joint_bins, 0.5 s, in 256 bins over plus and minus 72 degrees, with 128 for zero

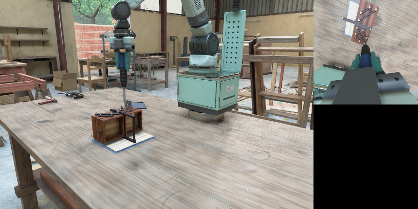R joints 0 24 -19 108 10 50 -55, 432 -146 294, 0 0 -100, 52 -86 0, 31. Camera 1030 668 389, -68 -69 -26, -71 70 -1

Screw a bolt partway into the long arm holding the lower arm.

128 126 128 131 128 126 128 1
